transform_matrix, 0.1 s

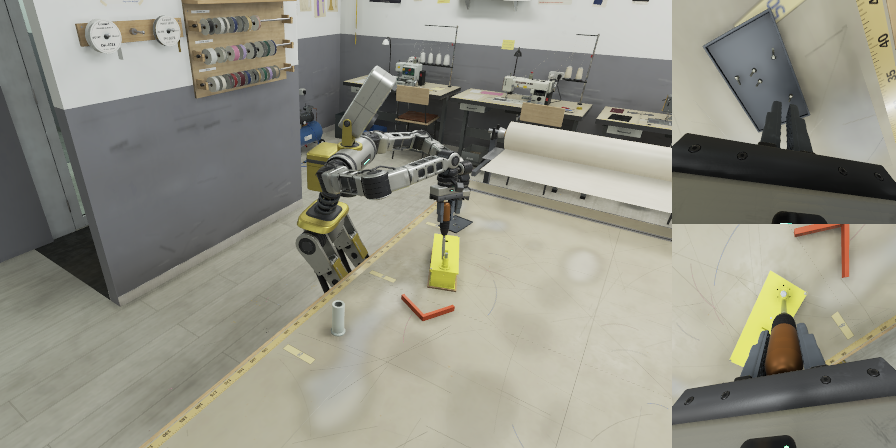R 479 -198 261, 10 -13 -99, -65 -76 4, 33. L 471 305 56, 0 -4 -100, -52 85 -4, 9. Base. Camera 639 -1623 982, -33 81 -48, 93 38 1
right matrix: 0.757 -0.646 0.097 0.479 -0.634 -0.763 -0.129 -0.198 0.157 0.036 -0.987 0.261; gripper: 0.033
left matrix: -0.855 -0.519 0.001 0.471 -0.519 0.854 -0.041 0.305 0.021 -0.035 -0.999 0.056; gripper: 0.009
base: 0.000 0.000 0.000

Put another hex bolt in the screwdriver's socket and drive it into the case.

right matrix: 0.757 -0.646 0.098 0.478 -0.634 -0.763 -0.129 -0.198 0.158 0.036 -0.987 0.262; gripper: 0.000
left matrix: -0.867 -0.499 0.006 0.474 -0.499 0.867 0.000 0.315 -0.005 -0.003 -1.000 0.042
